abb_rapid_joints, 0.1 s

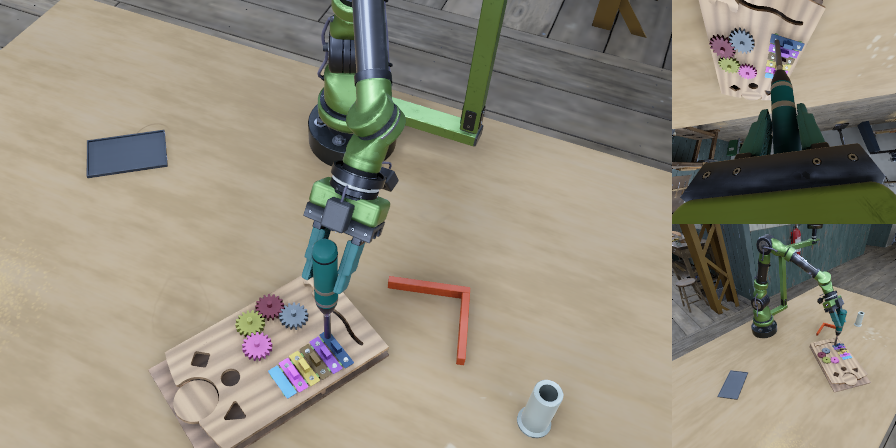R joints -22 9 6 114 -48 38 48, 437 153 197, 58 -5 -81, 4 100 -2, 37. Camera 936 397 993, -57 -26 -78, -42 91 0
MoveAbsJ [-21.7,8.9,6.5,113.6,-47.5,37.5,48.1], vmax, fine, tool0;
g_MoveTo 36.5;

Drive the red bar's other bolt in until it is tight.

MoveAbsJ [-17.1,9.2,9.1,112.8,-38.4,34.6,31.5], vmax, fine, tool0;
g_MoveTo 0.2;
